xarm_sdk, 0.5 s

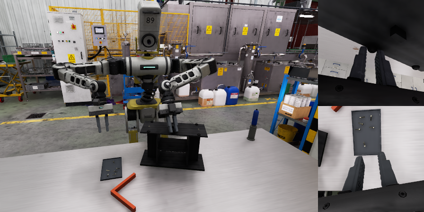R 426 -282 184, 34 6 -94, 18 -98 0, 24. L 542 36 208, 57 4 -82, -7 100 1, 16. Base. Camera 1197 -186 570, -92 21 -34, 22 97 1
right.set_servo_cartesian([425.8, -282.0, 184.0, 180.0, -20.2, 10.6])
right.set_gripper_position(185)
left.set_servo_cartesian([541.6, 35.6, 208.5, 179.6, 34.8, -176.3])
left.set_gripper_position(122)
base.move(0.0, 0.0, 0.0)

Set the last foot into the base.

left.set_servo_cartesian([541.6, 35.6, 205.5, 179.6, 34.8, -175.7])
left.set_gripper_position(238)
